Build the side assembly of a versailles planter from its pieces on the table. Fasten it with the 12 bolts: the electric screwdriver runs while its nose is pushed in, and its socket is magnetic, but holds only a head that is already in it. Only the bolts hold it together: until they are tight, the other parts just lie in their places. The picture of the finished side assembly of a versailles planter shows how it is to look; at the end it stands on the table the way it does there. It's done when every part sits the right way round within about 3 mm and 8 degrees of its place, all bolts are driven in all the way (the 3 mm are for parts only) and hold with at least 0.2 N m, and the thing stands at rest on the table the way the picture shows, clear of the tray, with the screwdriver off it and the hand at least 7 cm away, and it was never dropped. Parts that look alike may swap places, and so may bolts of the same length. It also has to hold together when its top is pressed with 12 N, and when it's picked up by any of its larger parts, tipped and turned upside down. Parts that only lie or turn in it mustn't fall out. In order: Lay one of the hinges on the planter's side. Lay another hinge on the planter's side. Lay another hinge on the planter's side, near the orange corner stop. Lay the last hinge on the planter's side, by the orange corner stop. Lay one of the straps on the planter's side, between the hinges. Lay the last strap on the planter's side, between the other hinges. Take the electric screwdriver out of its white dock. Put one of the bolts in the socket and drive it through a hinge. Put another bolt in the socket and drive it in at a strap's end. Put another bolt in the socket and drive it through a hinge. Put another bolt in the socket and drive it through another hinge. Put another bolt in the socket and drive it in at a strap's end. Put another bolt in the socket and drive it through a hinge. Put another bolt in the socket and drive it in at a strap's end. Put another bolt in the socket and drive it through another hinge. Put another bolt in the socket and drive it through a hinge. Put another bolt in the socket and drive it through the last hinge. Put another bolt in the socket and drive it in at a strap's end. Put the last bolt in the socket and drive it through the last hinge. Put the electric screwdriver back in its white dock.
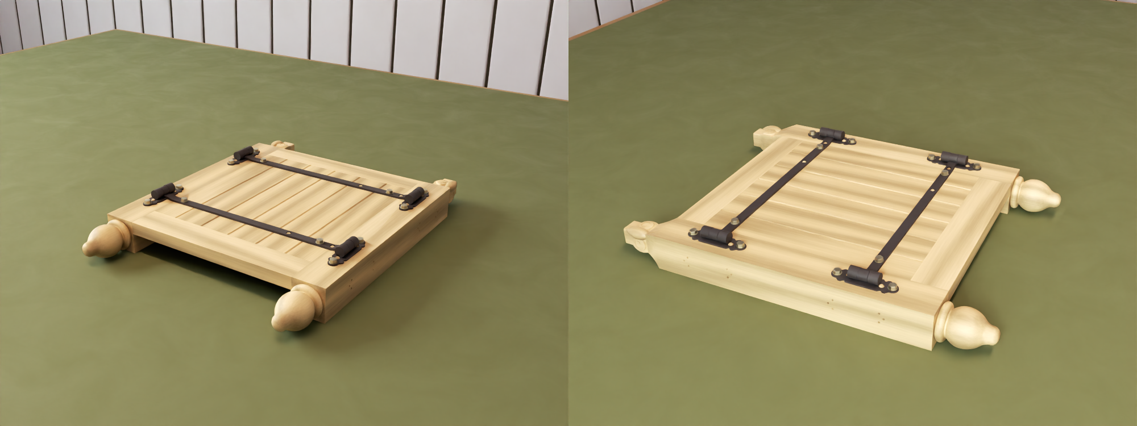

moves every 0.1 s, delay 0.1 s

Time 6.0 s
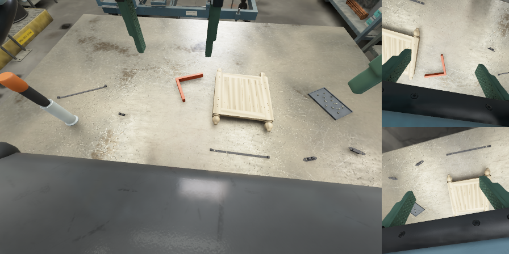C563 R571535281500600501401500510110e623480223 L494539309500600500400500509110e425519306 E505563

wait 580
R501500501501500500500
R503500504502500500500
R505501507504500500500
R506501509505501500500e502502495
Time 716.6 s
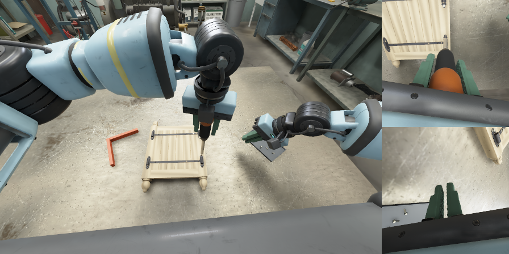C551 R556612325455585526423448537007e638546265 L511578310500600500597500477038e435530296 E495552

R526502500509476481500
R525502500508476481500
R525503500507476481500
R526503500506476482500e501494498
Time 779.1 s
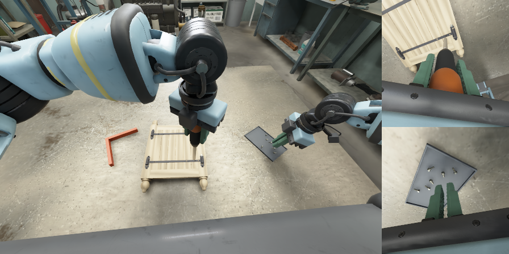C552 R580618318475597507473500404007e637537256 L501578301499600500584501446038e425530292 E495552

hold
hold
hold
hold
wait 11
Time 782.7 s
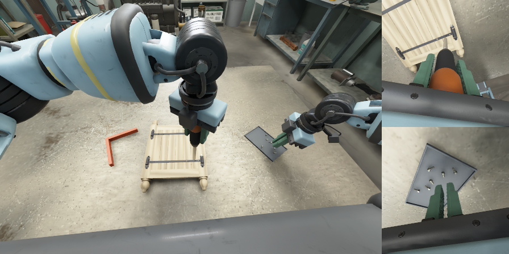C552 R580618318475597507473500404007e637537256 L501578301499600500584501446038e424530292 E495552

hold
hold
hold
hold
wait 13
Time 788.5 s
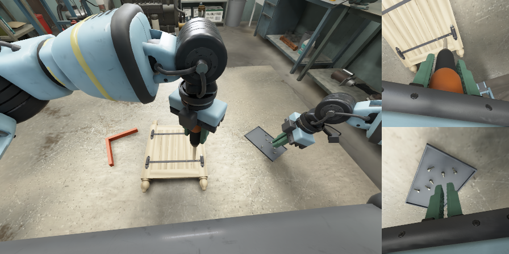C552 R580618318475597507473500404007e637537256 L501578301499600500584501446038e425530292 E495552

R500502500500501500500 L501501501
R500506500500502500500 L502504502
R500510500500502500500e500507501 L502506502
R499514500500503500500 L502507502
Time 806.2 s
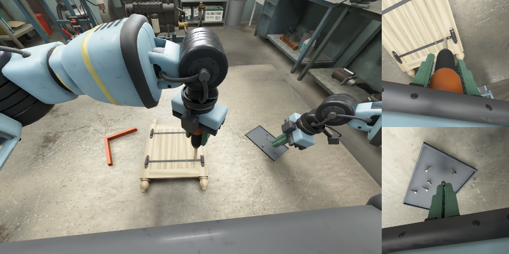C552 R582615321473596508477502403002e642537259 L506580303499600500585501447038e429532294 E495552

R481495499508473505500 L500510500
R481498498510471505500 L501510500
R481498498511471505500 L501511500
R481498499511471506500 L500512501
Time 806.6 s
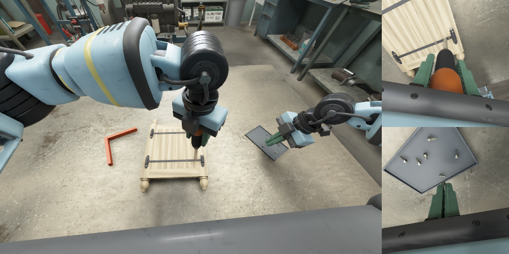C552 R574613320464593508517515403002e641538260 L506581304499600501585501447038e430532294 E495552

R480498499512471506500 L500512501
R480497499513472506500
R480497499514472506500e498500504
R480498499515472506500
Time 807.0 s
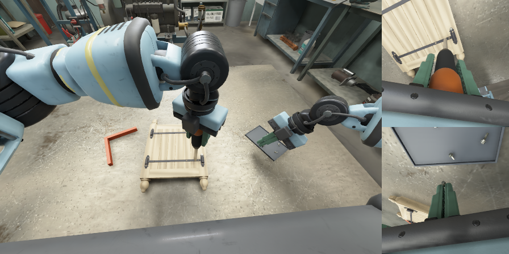C552 R565611319452588506554535424002e641539261 L506581304499600500585501447038e430532295 E495552

R480497499516473506500
R481497499517474506500
R481496499517474506500
R481497498518474506500
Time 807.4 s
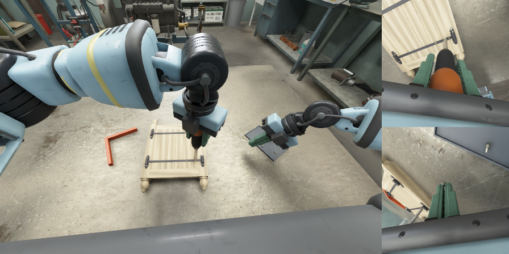C552 R552610315442581506574555462002e635541260 L501581302499600500584501446038e425532293 E495552

R481497498519475507500
R481497499519476507500
R482497499520476507500
R482497499521477507500
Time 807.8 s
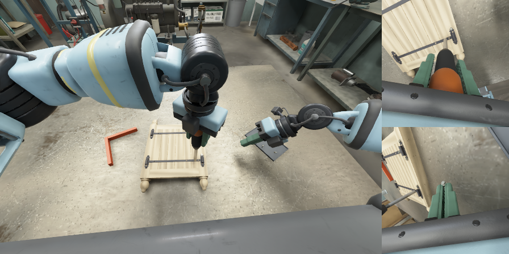C552 R544609314433574504574567509002e634543262 L501581302499600500584501446038e425532293 E495552

R482496499522478507500e497505505
R481496499522478506500
R482496499523479506500
R482497499524479507500
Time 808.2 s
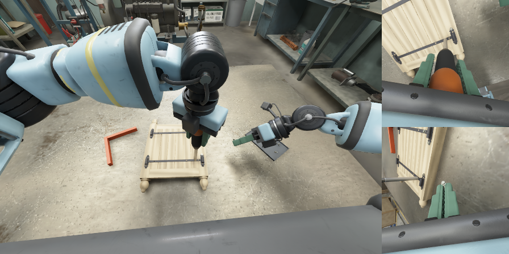C552 R540607316425566503556563554002e637546267 L506581304499600500585501447038e430532295 E495552

R482497499524480508500
R481497499525481508500
R480496499525482507500
R480495499526483507500
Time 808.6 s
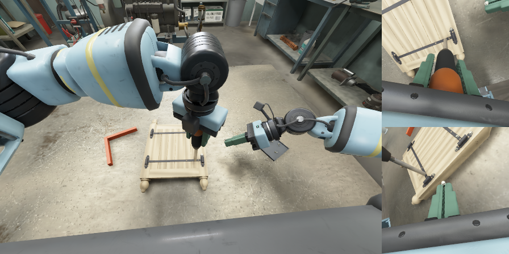C552 R532606315417556501528540587002e636552269 L506581304499600500585501447038e430532294 E495552

R480496499525484507500
R479499498523486507500
R476503499517490505500
R473507500511494503500
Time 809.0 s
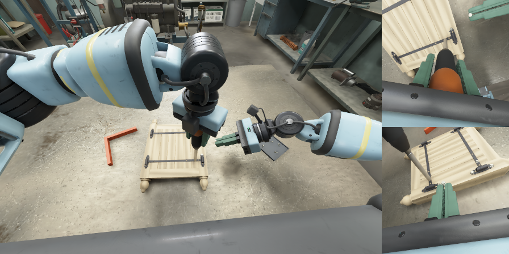C552 R523605314411546500504508600002e633558271 L506581304499600500585501447038e430532295 E495552

R472511500506497502500e482508517
R472515501
R476514501
R482513500
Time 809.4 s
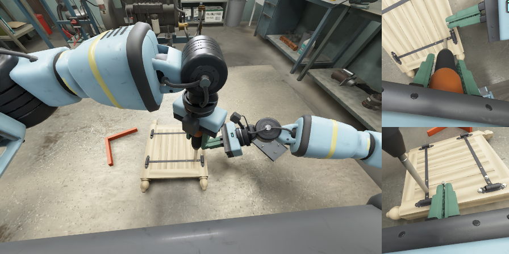C552 R506610312410544500501500600002e620563275 L501582302499600500584501446038e425533293 E495552

R490509500
R496508500
R500507500
R501505501
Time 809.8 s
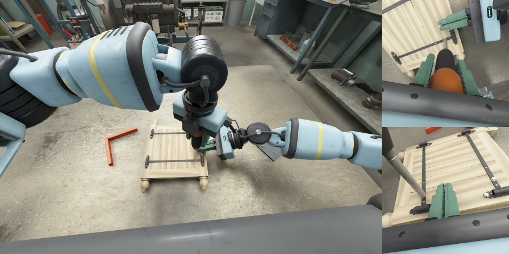C552 R502614312410544501501500600002e616566278 L501582302499600500585501447038e425533293 E495552

hold
R501503501500500499500
hold
hold
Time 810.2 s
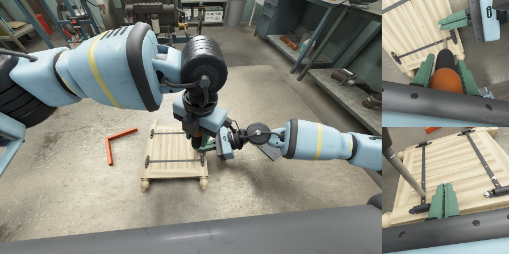C552 R502615312410544501501500600002e617568277 L502583302499600500584501446038e426534293 E495552

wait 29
L500506501
L500502501
L499494501
L498487501
L498482505
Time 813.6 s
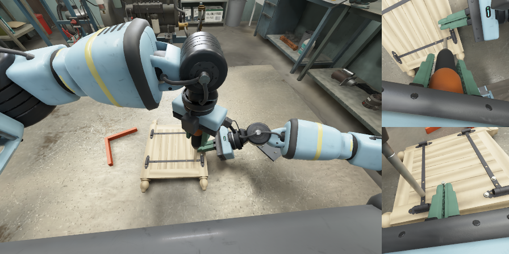C552 R502614312410544501501500600002e616567278 L501580302499600500584501446038e425532293 E495552

L499480509
L499484515
L498488520
L498492518
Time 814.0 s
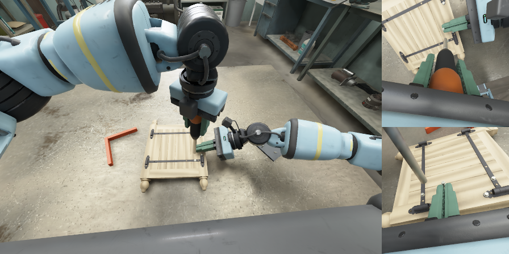C552 R502614312410544501501500600002e616567278 L500573307499600500584501446038e425528292 E495552

L499495513
L500497507
hold
hold
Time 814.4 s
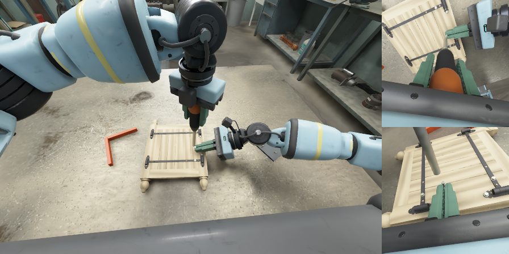C552 R502614312410544501501500600002e616567278 L500571311499600500584501446038e426527292 E495552

hold
hold
hold
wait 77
L501502501500497500500
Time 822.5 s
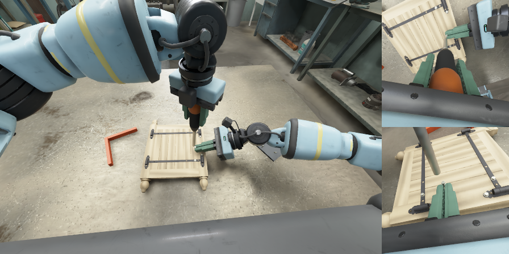C552 R502614312410544501501500600002e616567278 L500571311499600500584501446038e426527292 E495552

L502505502500495500500
L503507502500494500500
L502508502500493500500
L501507502500494500500
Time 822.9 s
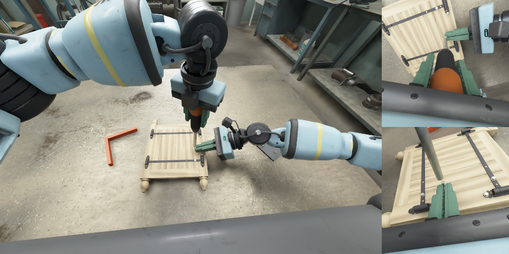C552 R502614312410544501501500600002e616567278 L501574312499600500588501453038e427528292 E495552

L501504501
L500501500500497500500
L500501500500496500500
L500501500500495500500
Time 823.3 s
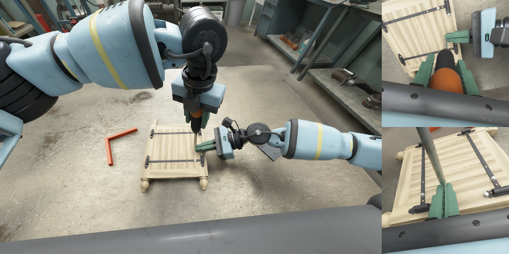C552 R502614312410544501501500600002e616567278 L501575312499600500591501459038e427529293 E495552

L500501500500494500500
L500501500500493500500
L501501501499494500500
L501501501499494500500
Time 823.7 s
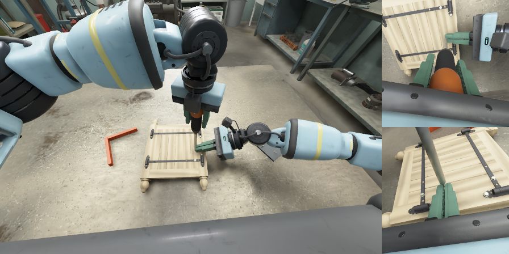C552 R502614312410544501501500600002e616567278 L501575312499600501595501467038e427529293 E495552

L501502500500494500500
L500502500500494500500
L500500501499495499500
L500501501499499499500
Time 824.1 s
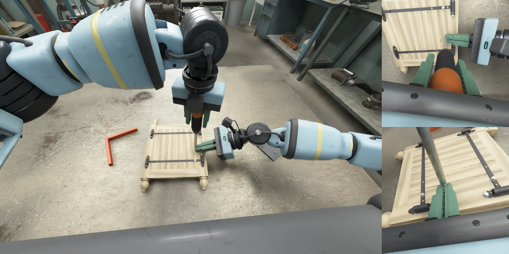C552 R502614312410544501501500600002e616567278 L501576312499600500597501476038e427529293 E495552

L500501500500504500500
L500501500500506500500
L500501500500507500500
L500501500500505500500
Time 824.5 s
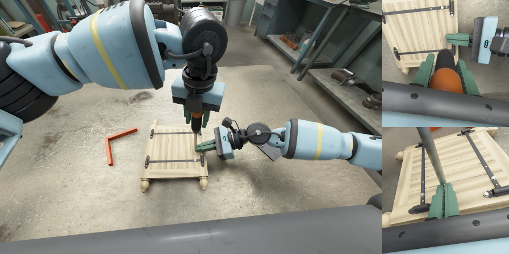C552 R502614312410544501501500600002e616567278 L501576312499600500596501471038e427529293 E495552

L499499500
L499498500500501500500
hold
hold
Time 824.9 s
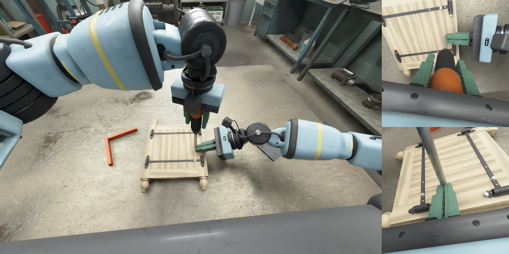C552 R502614312410544501501500600002e616567278 L501576312500600501594501467038e426530293 E495552

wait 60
R501503500499500499515
R501503500500500499507
R501503500500500499500
hold
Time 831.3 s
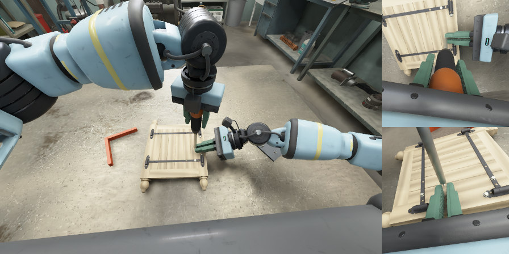C552 R502614312410544501501500600007e616567278 L501576312499600501594501467038e427529292 E495552

hold
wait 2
L500498500
L500495499
R504500500 L501492496
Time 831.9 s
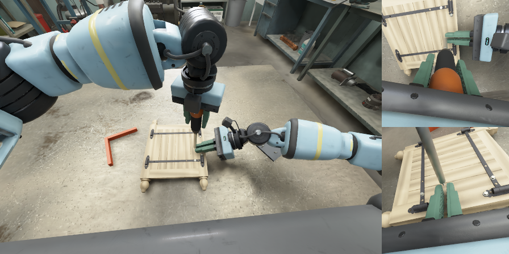C552 R502614312410544501501500600007e616567278 L501575312499600500594501467038e427529292 E495552

R509497499 L503492492
R518490499 L508494483
R526481499 L513497474
R532479500498501499500 L514502470
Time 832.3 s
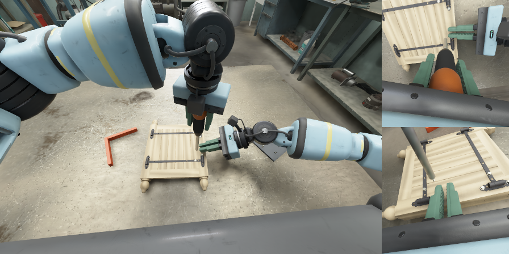C552 R508611311411545501501501600007e619565275 L503573306499600501594501467038e428528292 E495552

R534482501495501497500 L511506472499500500500
R534489502489503493500 L507506479
R534496502483506490500 L504504488
R534501503480509487500 L501502494
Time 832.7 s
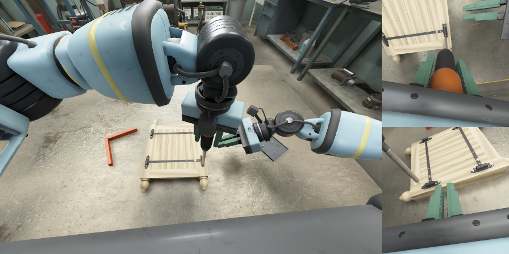C552 R522605312414551498506513599007e628558268 L507575296499600500594501467038e431528293 E495552

R533504504478511484500 L500500498
R532505503478512483500
R533505503479513483500e502483500
R533505503480514483500
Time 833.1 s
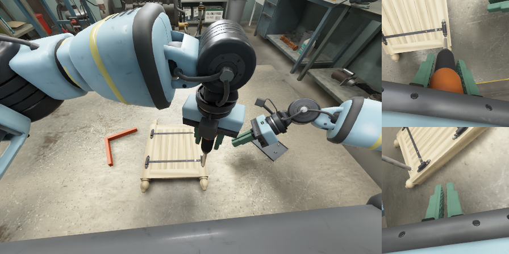C552 R537606313427568493528540587007e631550266 L508576295499600500594501467038e431528293 E495552

R532505503481515482500
R533505504482516482500
R533505505483516482500
R534505504485517481500
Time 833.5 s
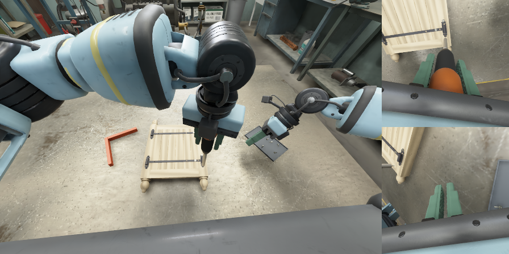C552 R552608314445582486559550564007e631545266 L508576295499600500594501467038e431529293 E495552

R533505502486518480500
R534504502487519480500e498490503
R535504503489519480500
R534503503491520479500
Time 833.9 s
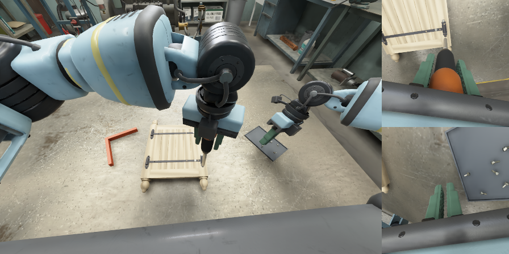C552 R567610316466592480586539533007e631542267 L508576295499600500594501467038e431529293 E495552

R533503502491520479500
R532502503493519480500
R530503503495518482500
R523504502497513486500
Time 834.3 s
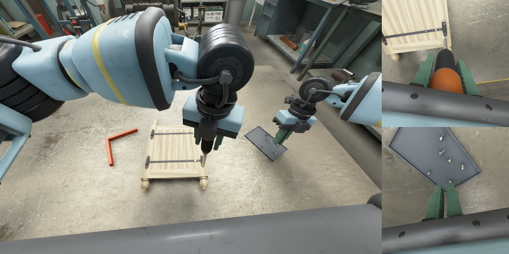C552 R581612317489596476599512501007e629540269 L508577295499600500594501467038e431529293 E495552

R515507501498508491500
R507507501499504495500e497498504
R502506501
R500504500
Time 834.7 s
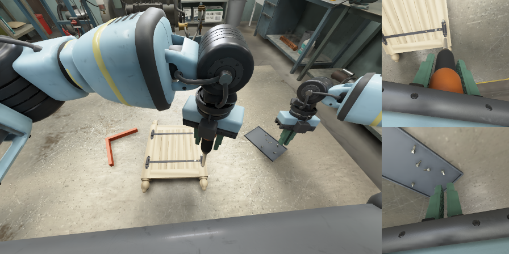C552 R587615318497596474599500490007e628540270 L508577295499600500594501467038e431529293 E495552

hold
hold
hold
hold
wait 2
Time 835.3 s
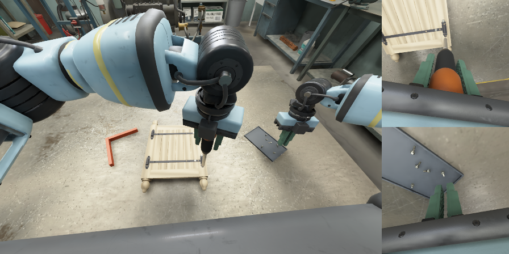C552 R588617317497596474599500490007e629541270 L508579295499600500594501467038e432530293 E495552

hold
hold
hold
hold
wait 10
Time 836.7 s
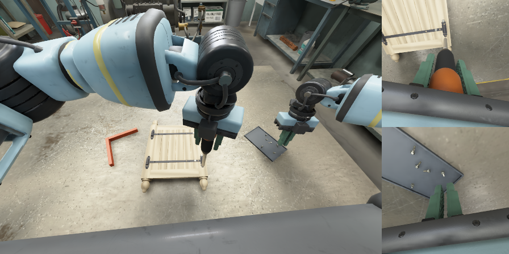C552 R588617317497597474599500490007e629541270 L508579295499600500594501467038e432530293 E495552

hold
hold
hold
hold
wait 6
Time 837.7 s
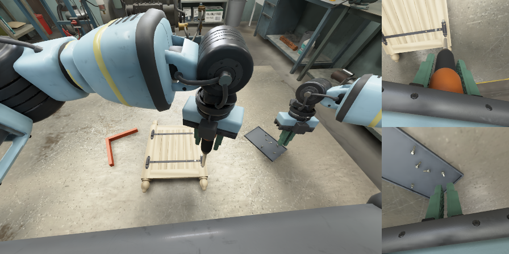C552 R588617317497597474599500490007e629541270 L508579295499600500594501467038e432530293 E495552

hold
hold
hold
hold
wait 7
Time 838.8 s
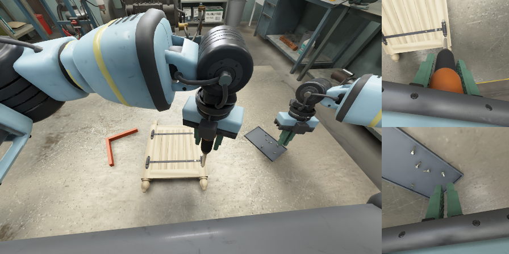C552 R588617317497597474599500490007e629541270 L508579295499600500594501467038e432530293 E495552

hold
hold
hold
hold
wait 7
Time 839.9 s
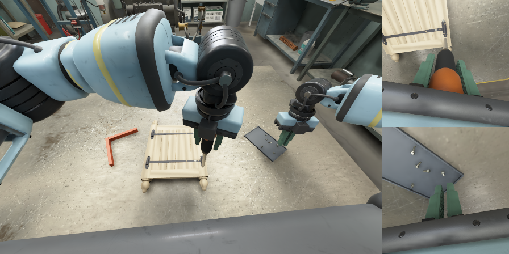C552 R588617317497597474599500490007e629541270 L508579295499600500594501467038e432530293 E495552

hold
hold
hold
hold
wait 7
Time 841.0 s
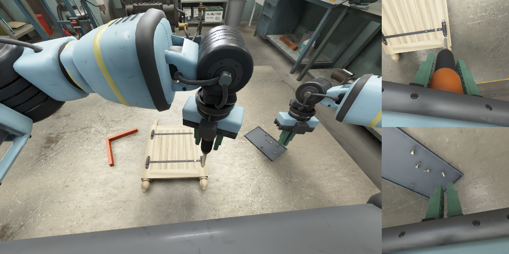C552 R588617317497597474599500490007e629541270 L508579295499600500594501467038e432530293 E495552

hold
hold
hold
hold
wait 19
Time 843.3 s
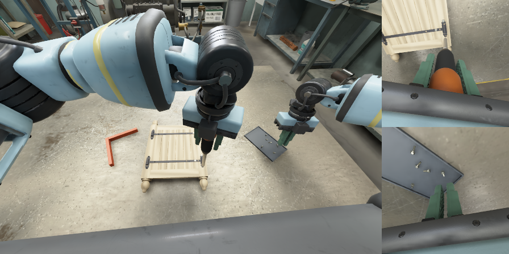C552 R588617317497597474599500490007e629541270 L508579295499600500594501467038e432530293 E495552

hold
hold
hold
hold
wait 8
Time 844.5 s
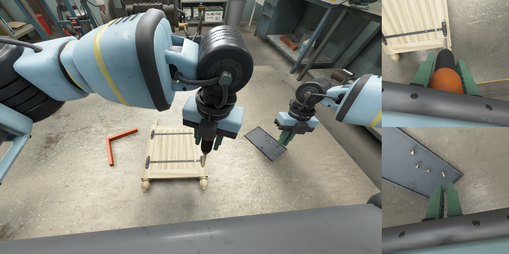C552 R588617317497597474599500490007e629541270 L508579295499600500594501467038e432530293 E495552

hold
hold
hold
hold
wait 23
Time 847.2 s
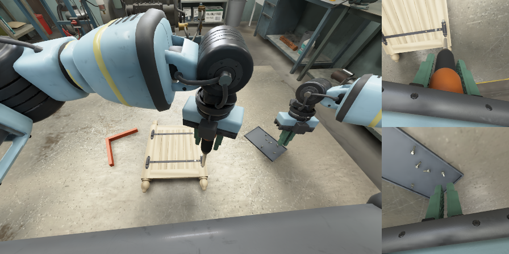C552 R588617317497597474599500490007e629541270 L508579295499600500594501467038e432530293 E495552

hold
hold
hold
hold
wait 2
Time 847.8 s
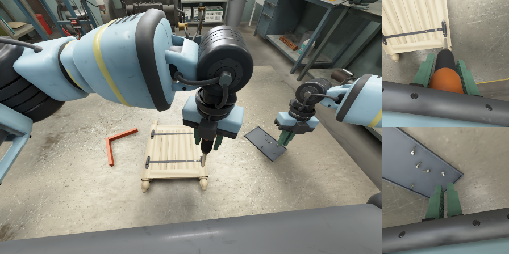C552 R588617317497597474599500490007e629541270 L508579295499600500594501467038e432530293 E495552

hold
hold
hold
hold
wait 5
